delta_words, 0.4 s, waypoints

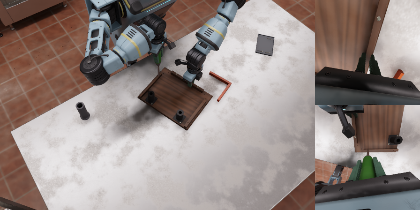R 14 1014 820, 8 100 -2, -42 2 -91, 33. L 184 1169 775, 0 100 -1, 60 1 80, 12. Base. Camera 1961, 1 88 48, 100 -1 0

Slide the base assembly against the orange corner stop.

R right 2 up 1 away 2 tipaway 1 close 33 L right 2 away 2 ccw 1 close 12 B498520500
